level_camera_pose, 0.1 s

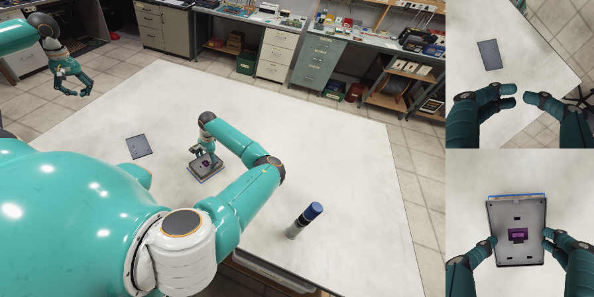R -19 717 563, -1 100 1, -67 -1 75, 72, tips 0 -46 146, 12 44 147, -12 44 147. L -512 478 662, 0 100 0, -96 0 -30, 8, tips 0 13 129, 12 -12 131, -12 -12 131. Base. Camera 1530, 6 74 66, 100 -8 0
R495679391499600501433499575072t500500500i500500500m500500500 L372620415500600500404500470008t500500500i500500500m500500500 B500500500

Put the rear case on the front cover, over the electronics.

R495679391499600501433499575076t500497500i500503500m500503500
